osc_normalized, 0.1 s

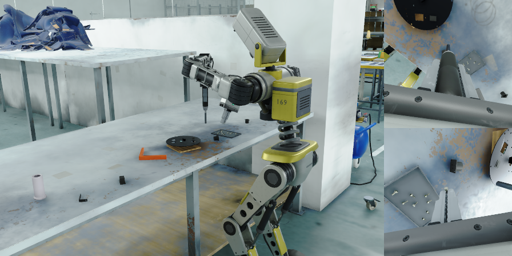R 426 -183 90, 15 42 -89, 23 87 45, 2. L 466 -81 232, 0 -1 -100, 53 -85 1, 31. Base. Camera -802 1516 649, 63 -73 -27, -76 -64 -3

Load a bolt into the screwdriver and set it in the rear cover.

[0.023, 0.042, 0.018, 0.154, 0.135, -0.183, 1.00, 0.000, 0.000, 0.000, 0.000, 0.000, 0.000, 1.00, 0.000, 0.000, 0.000]
